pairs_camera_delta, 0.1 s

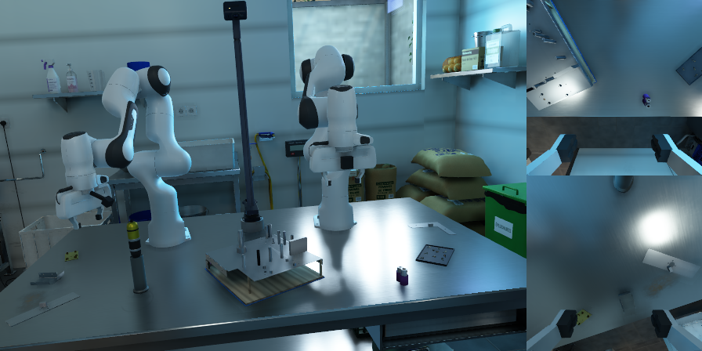R -571 147 1262, 7 98 19, -35 20 -92, 80. L 247 15 1194, 6 98 20, 99 -8 9, 80. Camera 572, -6 -98 -20

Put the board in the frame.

R: position x=-37 y=+15 z=+36 rotation rx=-0.4 ry=-7.2 rz=-0.9 | L: position x=+0 y=+0 z=+0
